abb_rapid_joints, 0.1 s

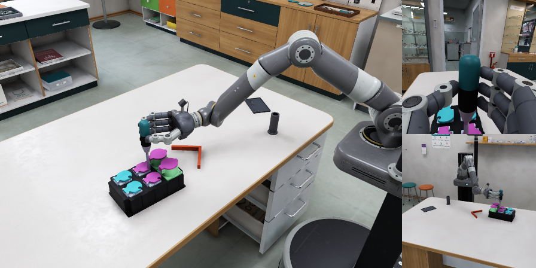R joints -32 52 2 88 113 70 -82, 658 596 235, 30 95 0, 95 -30 0, 29, tips 0 -28 175, 30 25 178, 0 25 178, -30 25 178. Torso joints 679. Base. Camera -129 1197 915, 55 -61 -57, -74 -67 1
MoveAbsJ [-31.7,52.3,1.7,88.0,112.9,70.2,-82.0], vmax, fine, tool0;
g_MoveTo 29.3;
Set_thumb [0.0,-27.9,175.3];
Set_index [30.3,24.8,178.0];
Set_middle [0.0,24.8,177.7];
Set_ring [-30.3,24.7,177.7];
Set_torso [679.4];
Set_base [0.0,0.0,0.0];

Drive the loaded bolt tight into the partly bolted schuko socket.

MoveAbsJ [-31.6,52.1,1.6,88.2,112.7,70.3,-82.1], vmax, fine, tool0;
g_MoveTo 14.8;
Set_thumb [0.0,-3.5,166.0];
Set_index [30.3,11.5,173.8];
Set_middle [0.0,10.9,172.8];
Set_ring [-30.3,10.8,173.1];
